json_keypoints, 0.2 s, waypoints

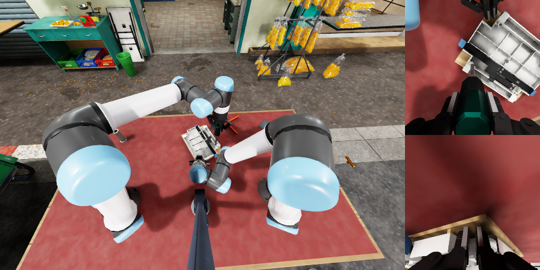R 261 -10 33, 57 -5 -82, 9 100 0, 8. L 366 -121 242, -2 0 -100, 50 87 -1, 33. Camera -89 -5 852, 56 -4 -83, -6 -100 0
{"right": {"points": [192.2, -4.0, 130.8, 259.8, -23.9, 32.7, 262.2, 3.8, 32.7]}, "left": {"points": [368.1, -121.4, 362.4, 379.1, -98.4, 242.2, 352.8, -144.4, 242.7]}}

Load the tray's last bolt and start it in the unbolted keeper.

{"right": {"points": [192.5, -4.1, 129.0, 259.8, -24.6, 30.7, 262.3, 4.3, 30.7]}, "left": {"points": [367.5, -122.0, 360.4, 370.4, -113.3, 240.3, 360.4, -130.7, 240.5]}}
